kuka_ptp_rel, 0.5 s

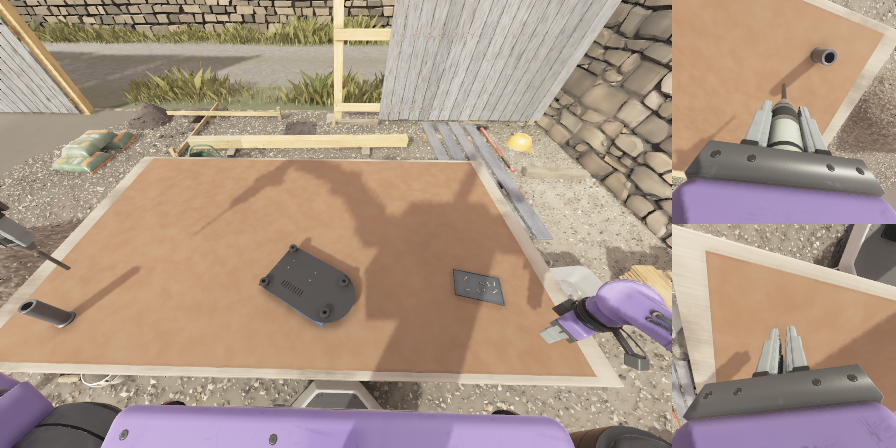R joints 82 111 74 112 -73 -82 2, 296 -543 86, -3 0 -100, -40 92 2, 10. L joints 147 55 -14 45 -3 -97 -8, 413 730 300, 0 0 -100, -10 99 0, 35. Torso joints 768. Base. Camera 127 2 719, 64 1 -77, 2 -100 0

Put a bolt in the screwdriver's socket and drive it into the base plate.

R: PTP_REL {A1 2.33, A2 -10.81, A3 -3.32, A4 -5.43, A5 0.75, A6 -1.49, A7 -45.15}
L: GRIP(9.9)
